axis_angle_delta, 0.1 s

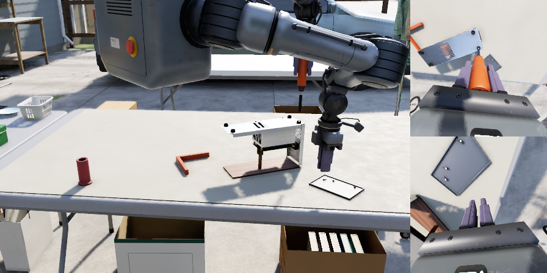R 444 -224 103, -4 2 -100, -44 -90 0, 12. L 549 -25 353, 0 0 -100, 67 -74 0, 35. Base. Camera -522 -924 642, 55 75 -36, 80 -60 -2

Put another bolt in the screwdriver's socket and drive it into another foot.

right position: 1.1 0.7 -0.4; rotation: 0.01 0.03 -1.00 16.5; gripper: 1.5
left position: 0.0 0.0 0.1; rotation: 0.81 0.36 0.46 0.1; gripper: 2.5
base: 0.0 0.0 0.0
